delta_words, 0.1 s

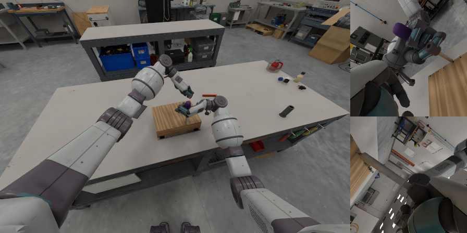R 6 485 502, -89 -7 46, -45 -9 -89, 0, tips 48 77 128, 30 51 81, 8 50 80. L 85 520 618, 43 89 16, -63 17 76, 1, tips 24 -43 133, 27 -74 135, 9 -54 93. Base. Head 0 50. Camera 713, 0 77 64, 100 0 0

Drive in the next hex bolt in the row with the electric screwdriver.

R down 3 away 1 tipaway 0t499503498i500507491m500507493 L away 1 open 1t500500500i500501500m500501500 B500500500
